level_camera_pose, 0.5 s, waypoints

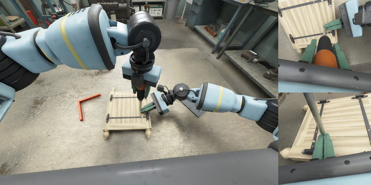R 18 460 242, -87 44 -23, -26 0 97, 2. L 7 302 240, -1 100 0, 93 1 -37, 37. Base. Head -5 52. Camera 1265, 0 79 62, 100 0 0
R504615311413544477474500597002 L502576310499600500593501463037 B500500500 E500500

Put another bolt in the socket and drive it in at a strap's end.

R505616311414545477474501597000 L502576310500600499597500474000
